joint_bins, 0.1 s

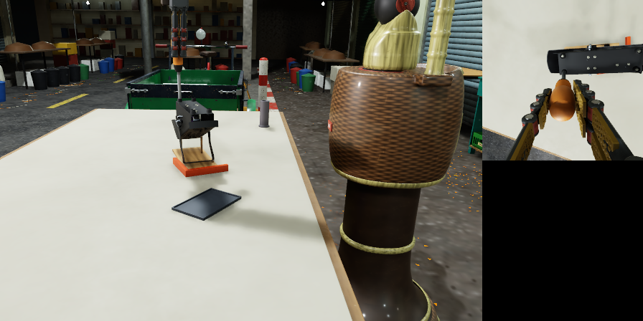R joints -5 28 13 84 -11 53 -8, 694 21 341, 6 -14 -99, -33 93 -16, 36. Torso joints 306. Base. Camera 455 1289 400, 3 -95 -31, -100 -3 1

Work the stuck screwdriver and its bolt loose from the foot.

127 129 128 127 125 129 132 38 128 128 128 128
